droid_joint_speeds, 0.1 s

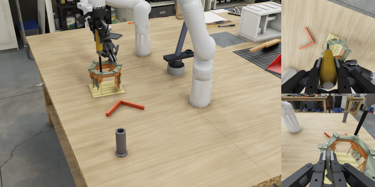R joints -40 75 -71 129 10 5 82, 372 -25 151, -3 91 -41, 100 3 0, 8. L joints 37 23 10 76 -5 80 -44, 470 84 316, 1 -2 -100, 29 -96 2, 30. Camera 864 1395 827, -36 -78 -51, -91 42 0

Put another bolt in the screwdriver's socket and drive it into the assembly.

[0.01, 0.03, 0.03, 0.00, 0.02, -0.02, 0.01, 0.89, 0.00, 0.01, 0.00, 0.01, 0.00, -0.02, 0.00, 1.00]
